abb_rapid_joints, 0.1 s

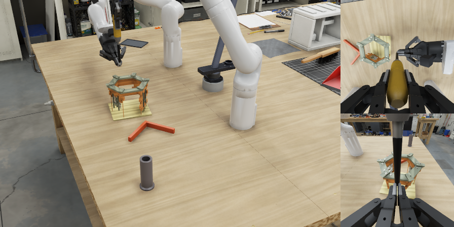R joints -51 70 -69 119 -7 27 101, 425 -110 170, -3 91 -42, 100 3 0, 1. L joints 49 35 0 51 0 95 -42, 424 -86 350, 0 0 -100, -12 -99 0, 30. Camera 864 1395 827, -36 -78 -51, -91 42 0
T_ROB_R: MoveAbsJ [-50.6,69.9,-69.5,118.7,-7.5,26.9,101.3], vmax, fine, tool0;
T_ROB_R: g_MoveTo 1.5;
T_ROB_L: MoveAbsJ [48.6,34.5,0.2,50.6,-0.4,94.7,-41.8], vmax, fine, tool0;
T_ROB_L: g_MoveTo 29.7;

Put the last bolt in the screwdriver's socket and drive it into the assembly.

T_ROB_R: MoveAbsJ [-50.7,69.9,-69.6,118.7,-7.5,26.9,101.3], vmax, fine, tool0;
T_ROB_R: g_MoveTo 0.0;
T_ROB_L: MoveAbsJ [48.5,34.4,0.1,50.9,-0.5,94.4,-41.8], vmax, fine, tool0;
T_ROB_L: g_MoveTo 0.0;
